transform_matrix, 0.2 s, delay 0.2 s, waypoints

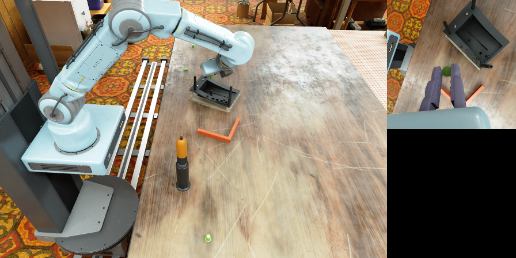R 562 180 970, -35 53 -77, 85 53 -2, 15. Base. Camera 541 -692 1508, -5 72 -69, 100 7 0
matrix: -0.399 0.846 -0.355 0.562 0.660 0.533 0.529 0.180 0.636 -0.023 -0.771 0.970; gripper: 0.015
base: 0.000 0.000 0.000

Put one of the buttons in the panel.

matrix: -0.264 0.915 -0.306 0.578 0.624 0.404 0.669 0.241 0.735 -0.015 -0.678 0.900; gripper: 0.010
